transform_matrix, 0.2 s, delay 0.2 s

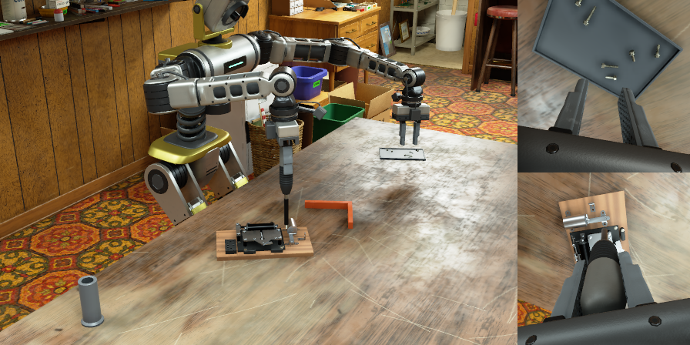R 489 -347 222, 3 2 -100, 65 -76 0, 32. L 523 388 59, 3 -11 -99, 73 68 -5, 33. Base. Camera 1278 -1694 853, -50 78 -38, 84 53 -2
right matrix: 0.763 0.645 0.026 0.489 0.645 -0.764 0.024 -0.347 0.036 -0.001 -0.999 0.222; gripper: 0.032
left matrix: -0.683 0.730 0.035 0.523 0.723 0.682 -0.106 0.388 -0.101 -0.047 -0.994 0.059; gripper: 0.033
base: 0.000 0.000 0.000

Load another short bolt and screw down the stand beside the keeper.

right matrix: 0.763 0.645 0.026 0.489 0.645 -0.764 0.024 -0.347 0.036 -0.001 -0.999 0.223; gripper: 0.000
left matrix: -0.852 0.523 0.034 0.528 0.522 0.853 -0.018 0.421 -0.038 0.002 -0.999 0.037
